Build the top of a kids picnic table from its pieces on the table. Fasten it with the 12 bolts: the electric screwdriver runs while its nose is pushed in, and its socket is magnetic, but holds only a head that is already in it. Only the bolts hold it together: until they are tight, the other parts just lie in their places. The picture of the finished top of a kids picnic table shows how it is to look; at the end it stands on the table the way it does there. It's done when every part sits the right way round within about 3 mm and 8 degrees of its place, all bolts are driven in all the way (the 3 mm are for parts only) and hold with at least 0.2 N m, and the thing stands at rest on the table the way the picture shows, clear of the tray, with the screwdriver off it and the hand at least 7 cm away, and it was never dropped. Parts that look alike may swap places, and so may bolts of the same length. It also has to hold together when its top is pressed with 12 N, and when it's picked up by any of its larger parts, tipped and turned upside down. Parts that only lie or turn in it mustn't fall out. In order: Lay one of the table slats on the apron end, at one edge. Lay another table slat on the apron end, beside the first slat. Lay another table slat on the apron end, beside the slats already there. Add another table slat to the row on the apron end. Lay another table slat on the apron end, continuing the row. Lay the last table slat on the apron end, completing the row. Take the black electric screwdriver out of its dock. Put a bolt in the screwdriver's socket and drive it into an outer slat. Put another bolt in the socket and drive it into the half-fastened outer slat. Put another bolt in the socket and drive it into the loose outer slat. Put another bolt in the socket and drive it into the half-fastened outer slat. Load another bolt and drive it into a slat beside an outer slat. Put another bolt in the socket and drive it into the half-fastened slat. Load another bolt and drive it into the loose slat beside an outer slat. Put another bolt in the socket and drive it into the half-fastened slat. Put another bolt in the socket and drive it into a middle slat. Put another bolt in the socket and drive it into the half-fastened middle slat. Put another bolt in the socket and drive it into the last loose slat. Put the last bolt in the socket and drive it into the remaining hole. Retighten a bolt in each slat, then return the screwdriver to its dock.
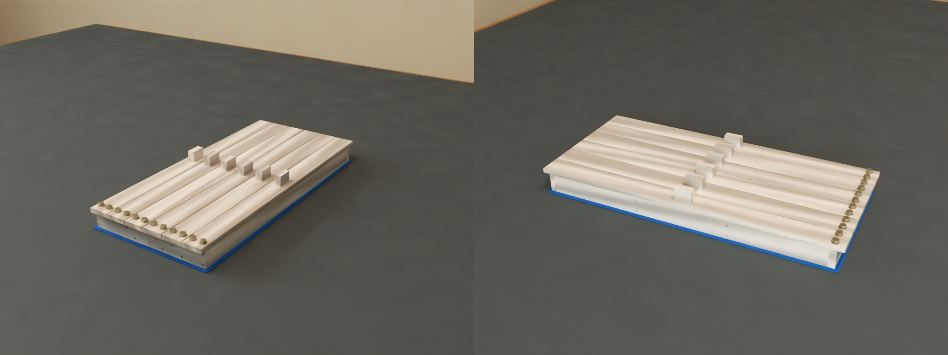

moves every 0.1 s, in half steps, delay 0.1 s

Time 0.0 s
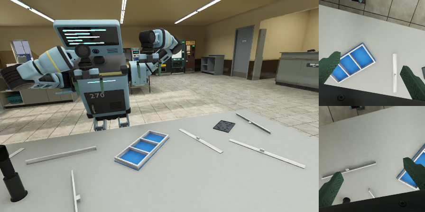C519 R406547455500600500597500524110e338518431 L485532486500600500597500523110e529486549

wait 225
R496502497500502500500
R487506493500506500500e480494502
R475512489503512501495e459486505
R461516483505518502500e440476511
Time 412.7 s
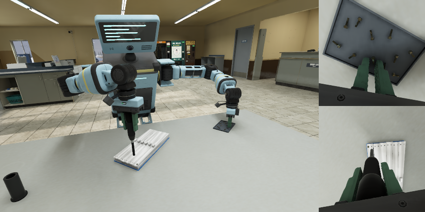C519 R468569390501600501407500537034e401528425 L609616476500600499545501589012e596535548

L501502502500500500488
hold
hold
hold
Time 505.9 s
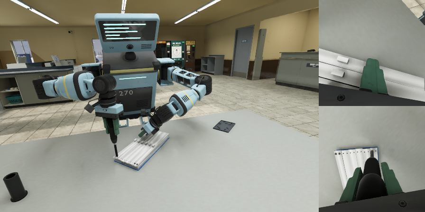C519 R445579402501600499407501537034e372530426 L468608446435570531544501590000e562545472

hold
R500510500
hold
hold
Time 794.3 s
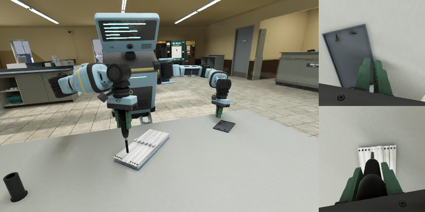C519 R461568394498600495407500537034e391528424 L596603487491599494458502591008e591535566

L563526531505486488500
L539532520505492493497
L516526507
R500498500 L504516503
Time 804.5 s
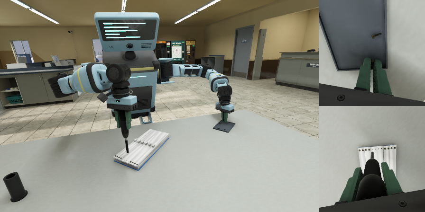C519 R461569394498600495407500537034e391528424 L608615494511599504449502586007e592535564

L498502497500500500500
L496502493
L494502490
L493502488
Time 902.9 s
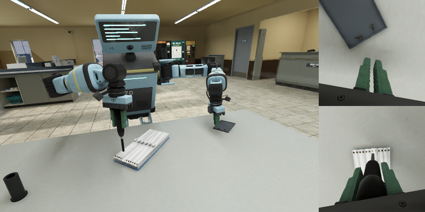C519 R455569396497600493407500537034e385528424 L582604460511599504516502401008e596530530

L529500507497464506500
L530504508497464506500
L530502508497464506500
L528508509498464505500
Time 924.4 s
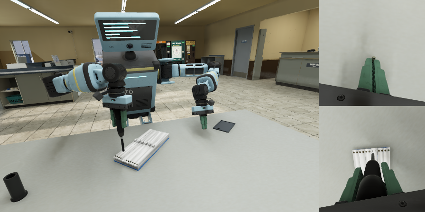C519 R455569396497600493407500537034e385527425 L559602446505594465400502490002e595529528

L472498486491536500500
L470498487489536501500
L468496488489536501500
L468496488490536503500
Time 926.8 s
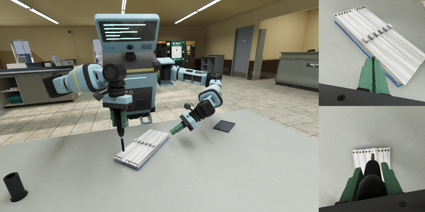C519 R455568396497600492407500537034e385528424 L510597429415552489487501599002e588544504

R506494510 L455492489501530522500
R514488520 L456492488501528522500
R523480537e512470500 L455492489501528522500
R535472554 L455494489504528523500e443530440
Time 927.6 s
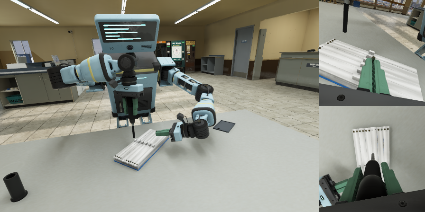C519 R467560413497600492407500537034e392519425 L490594424406519530530500595002e566559480

R544466565 L436498509506518515500
R532484553 L441506517505512509500
R521494534 L455500514
R511506519 L472500511501502502500
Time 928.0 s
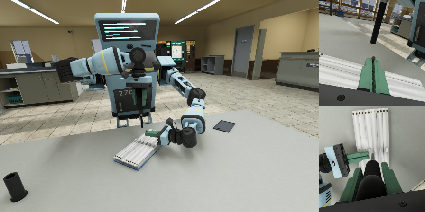C519 R475555426497600492407500537034e400513427 L477593426410508542542500591002e552564472

hold
R501502502 L496500500
hold
L500500500
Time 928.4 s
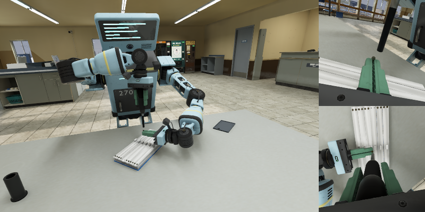C519 R476556428497600493407500537034e402514427 L475593427410508542542500591002e551565472

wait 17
R499500498
R497506495
R495510491
R496510493
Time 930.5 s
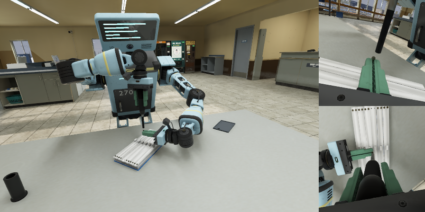C519 R475557427497600492407500537034e401514427 L475593427410508542542500591002e551564472

R497506495 L500498500
R497504499
R500504500
R500504500
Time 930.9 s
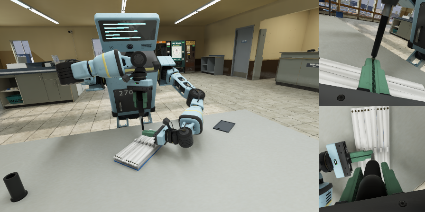C519 R475559426497600493407500537034e400515426 L475593427410508542542500591002e551564472

R500502500
R502502499
hold
R503502501
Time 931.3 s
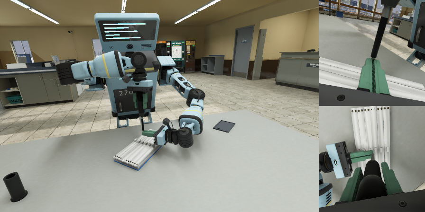C519 R475559426497600493407500537034e401516426 L475593427410508542542500591002e551564472

hold
R500504500
hold
R500506500
R500508500
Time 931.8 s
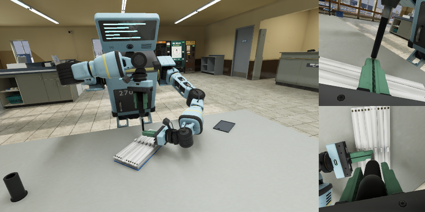C519 R475560426497600493407500537034e401516426 L475594427410508542542500591002e551564472

R500510500
hold
R498508501
R498508501
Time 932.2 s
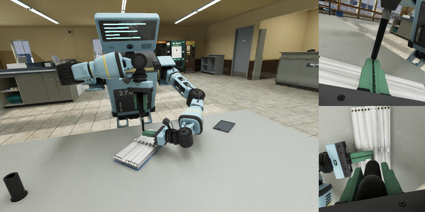C519 R475561426497600493407500537034e401516426 L475594427410508542542500591002e551564472

hold
hold
hold
hold
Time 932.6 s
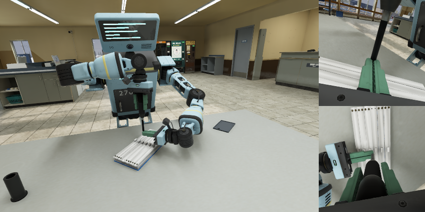C519 R475561426497600492407500537034e401517426 L475594427410508542542500591002e551564472

hold
hold
hold
hold
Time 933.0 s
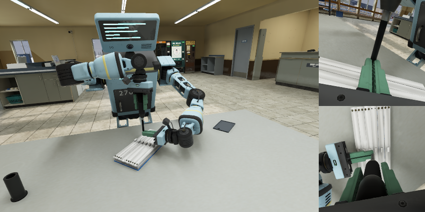C519 R475561426497600493407500537034e400517426 L475594427410508542542500591003e551564472

hold
hold
hold
hold
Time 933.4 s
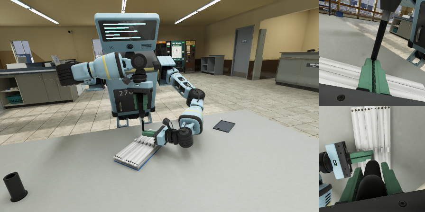C519 R475561426497600493407500537034e400517426 L475593427410508542542500591003e551564472

hold
hold
hold
hold
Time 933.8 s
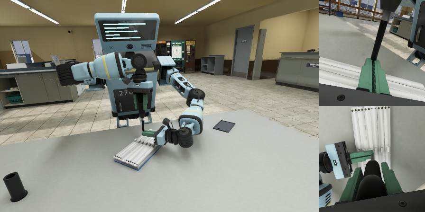C519 R475561426497600492407500537034e400517426 L475593427410508542542500591003e551564472

hold
hold
hold
hold
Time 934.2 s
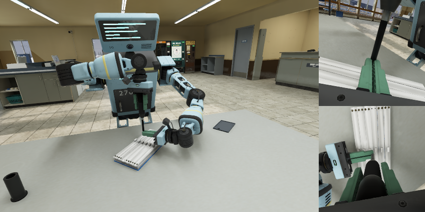C519 R475561426497600493407500537034e400517426 L475593427410508542542500591003e551564472

hold
hold
L500498500501500502514
L500498500501500502509
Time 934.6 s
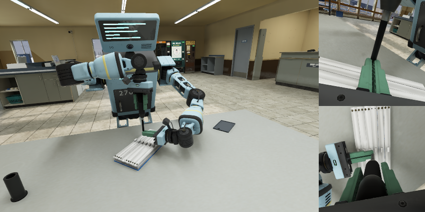C519 R475561426497600493407500537034e401517426 L475594427410508542542500591003e551564472

hold
hold
R498494497 L504504500499500498500
R492488491 L514508497498500497500
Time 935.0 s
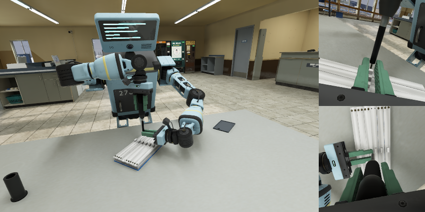C519 R475562426497600493407500537034e401517426 L475593427410507542542500591012e551564472

R481490474 L521514500494500490500
R468500451 L519520510490500478503
R456512433 L511520519485500469497
R447522422499500498500 L502520524484500468500
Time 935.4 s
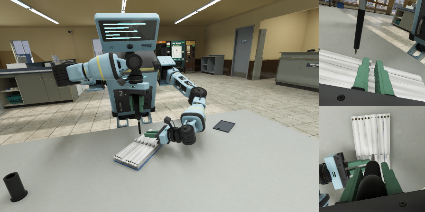C519 R470561418497600493407500537034e397517426 L479596428411520541542500591015e554562473

R445528419 L497518527483500466497
R448530424 L496516530483500466500e538452506
R456530438e468514500 L499514531483500466495
R468532456 L501516530483500466500
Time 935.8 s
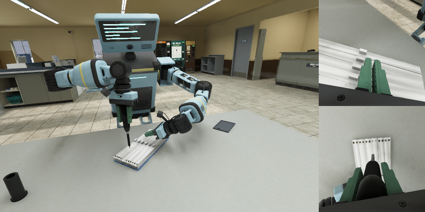C519 R459568402498600493407501537034e387522425 L478600434420547537542501591000e563554475

R483526473 L499516526484500468500
R491530489 L499526523487500473500
R498516497 L499522514489500481500
R500506500 L499522507494500490500
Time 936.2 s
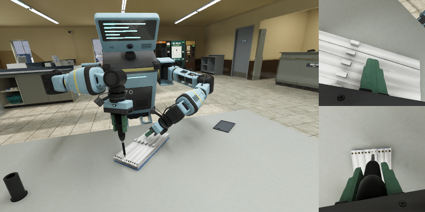C519 R455574396498600492407501537034e383525425 L478604439432567531542502591000e566544475

L499516503
hold
hold
hold
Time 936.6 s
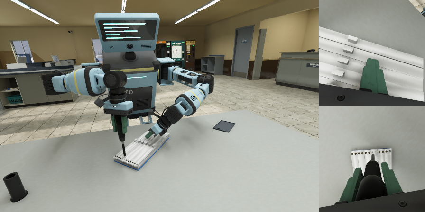C519 R455575396498600492407501537034e383525425 L478607440434569530543502590000e566544475

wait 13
R499498498
R497500495
R496502493
R498504492
R500504496
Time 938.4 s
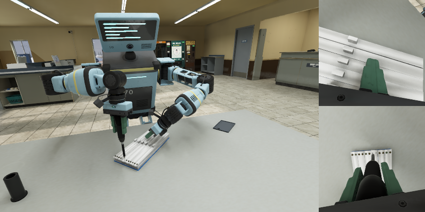C519 R455575395498600492407501537034e383526425 L478607440434569530543502590000e566544475

R499502498
hold
R500502500
R500502500
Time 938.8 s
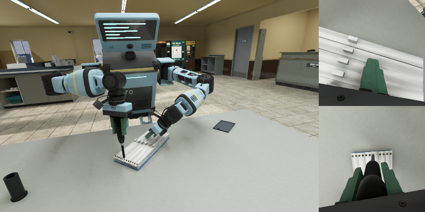C519 R455576395498600492407501537034e383526425 L478607440434569530543502590000e566544475

R500502500
hold
R498502501
R498502501
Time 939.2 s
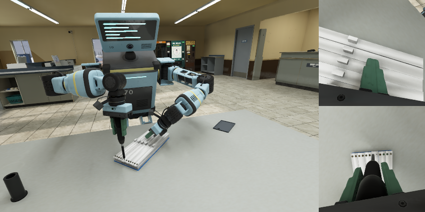C519 R455577395498600492407501537034e383526425 L478607440434569530543502590000e566544475

R499502503
R501502502
R501502502
R500502500
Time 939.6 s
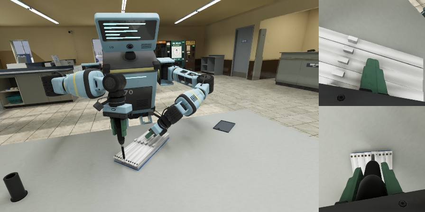C519 R455578395498600492407501537034e383527425 L478607440434569530543502590000e566544475

R500502500
R500504500
R500498500
hold
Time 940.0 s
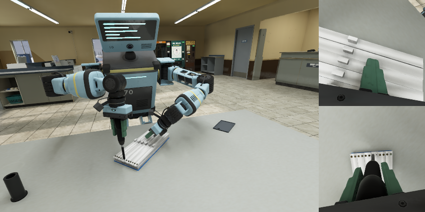C519 R455578395498600492407501537034e383527425 L478607440434569530543502590000e566544475

hold
hold
hold
hold
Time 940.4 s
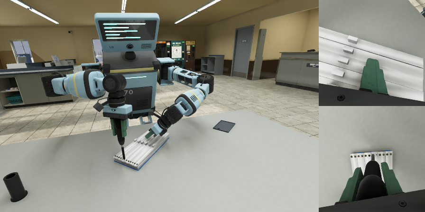C519 R455578395498600492407501537034e383527425 L478607440434569530543502590000e566544475

hold
hold
hold
hold
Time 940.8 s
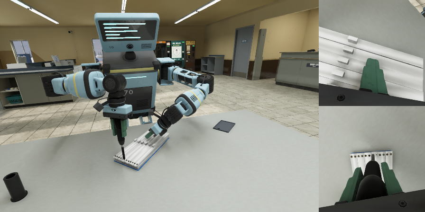C519 R455578395498600492407501537034e383527425 L478607440434569530543502590000e566544475

hold
hold
hold
hold
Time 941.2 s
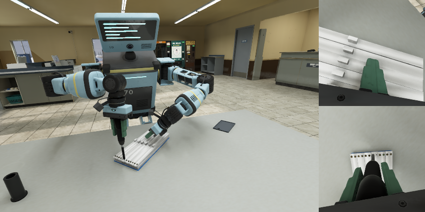C519 R455578395498600492407501537034e383527425 L478607440434569530543502590000e566544475

hold
hold
hold
hold
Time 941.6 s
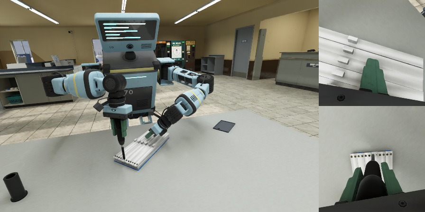C519 R455578395498600492407501537034e383527425 L478607440434569530543502590000e566544475

hold
hold
hold
hold
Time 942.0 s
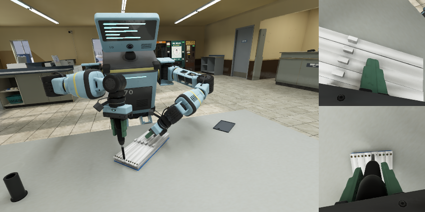C519 R455578395498600492407501537034e383527425 L478607440434569530543502590000e566544475

hold
hold
hold
hold
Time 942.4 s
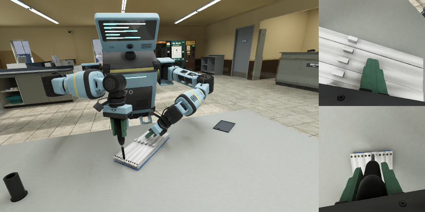C519 R455578395498600492407501537034e383527425 L478607440434569530543502590000e566544475

R501500497
L500502500
R503502501
R503502505
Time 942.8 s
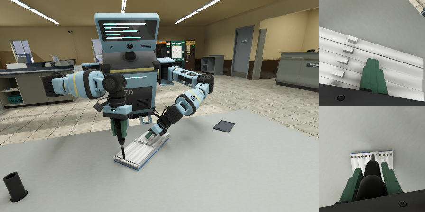C519 R455578395498600492407501537034e383527425 L478607440434569530543502590000e566544475

hold
R498500505
R497500502
R496500500
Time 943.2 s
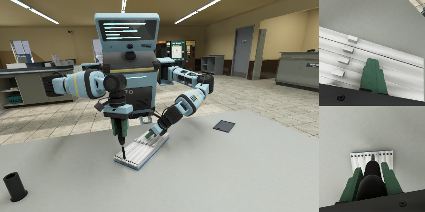C519 R455578395498600492407501537034e383527425 L478607440434569530543502590000e566544475

R495500498
R496500497
R500500496
hold
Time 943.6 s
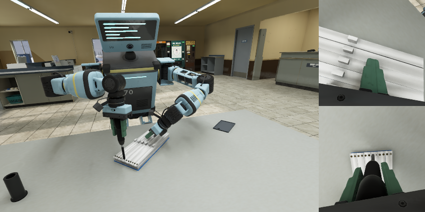C519 R454578395499600492407502537034e382527425 L478607440434569530543502590000e566544475

R502500499498500501500
R503500501
hold
R503500501
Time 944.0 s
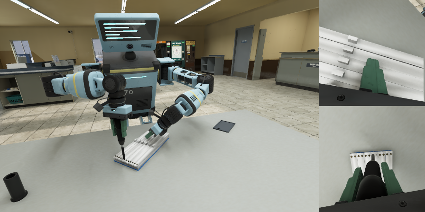C519 R455578395498600492407501537034e383527425 L478607440434569530543502590000e566544475

R501500502
R499500503
R496500500
hold
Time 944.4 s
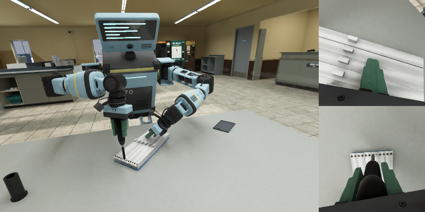C519 R455578395498600492407501537034e383527425 L478607440434569530543502590000e566544475

L500502500
R499500498
L500504500
R500500500 L500504500
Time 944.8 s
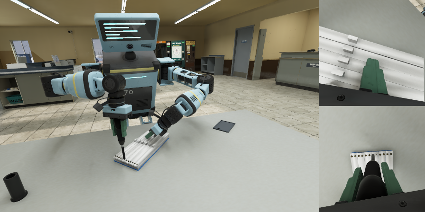C519 R454578395499600492407502537034e382527425 L478608440434569530543502590000e566544475

L498504501
L498504501
hold
hold
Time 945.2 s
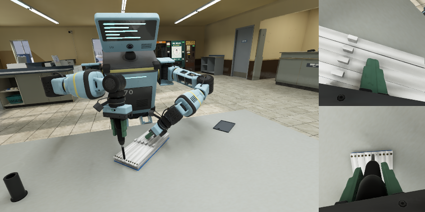C519 R455578395499600492407502537034e382527425 L477608440434569530543502590000e565544475

hold
hold
hold
hold
